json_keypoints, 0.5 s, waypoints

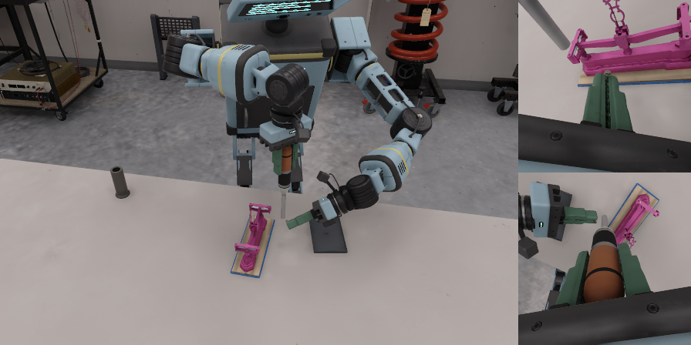R 587 -39 310, 0 1 -100, 47 -88 0, 30. L 571 -9 102, 7 -90 -42, -81 19 -56, 2. Base. Camera 1341 -170 861, -80 7 -60, 9 100 0
{"right": {"points": [586.5, -39.7, 430.3, 575.4, -16.6, 310.4, 598.8, -61.0, 310.2]}, "left": {"points": [561.8, 99.3, 152.3, 561.8, -7.2, 95.8, 579.3, -11.4, 107.9]}, "base": [0.0, 0.0, 0.000]}

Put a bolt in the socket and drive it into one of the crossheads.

{"right": {"points": [586.4, -39.9, 431.0, 582.2, -30.3, 311.1, 591.6, -47.9, 311.0]}, "left": {"points": [574.6, 88.6, 141.2, 574.5, -28.6, 113.2, 594.9, -27.0, 114.0]}, "base": [-0.1, 0.0, 0.000]}
